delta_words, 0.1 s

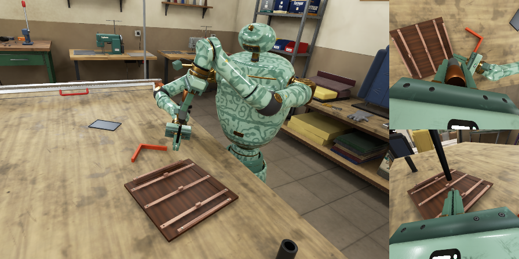R -37 497 812, -2 27 -96, -99 -10 0, 2. L -15 301 784, -34 94 2, -17 -8 98, 30. Base. Camera 598, 4 45 89, 100 -8 0

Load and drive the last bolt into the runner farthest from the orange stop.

R right 5 up 1 near 3 tipnear 1 tipleft 1 close 2 L up 1 close 30 B500500500
